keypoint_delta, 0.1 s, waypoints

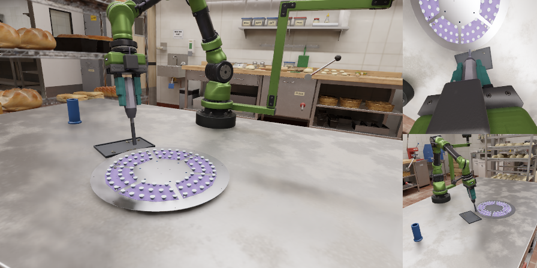R -187 121 640, 12 98 -17, -79 -1 -61, 30. Camera 263, 2 30 95, 100 -5 0

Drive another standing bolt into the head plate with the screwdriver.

R501503500476500483524501519
